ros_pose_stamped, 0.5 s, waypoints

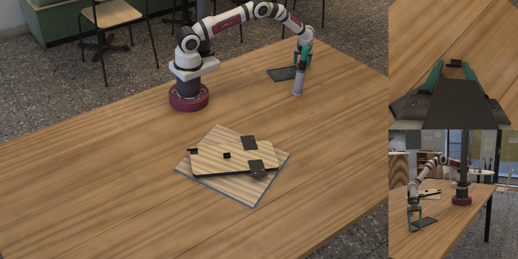R 67 603 16, -30 40 -86, 80 60 0, 50. Camera 1183 -754 1045, -63 42 -65, 55 83 0
pose: {position: {x: 0.0669, y: 0.6031, z: 0.0163}, orientation: {x: -0.429, y: -0.865, z: -0.117, w: 0.234}}
gripper: {position: 0.0499}

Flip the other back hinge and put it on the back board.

pose: {position: {x: 0.0677, y: 0.6025, z: 0.0163}, orientation: {x: -0.429, y: -0.865, z: -0.117, w: 0.234}}
gripper: {position: 0.0285}
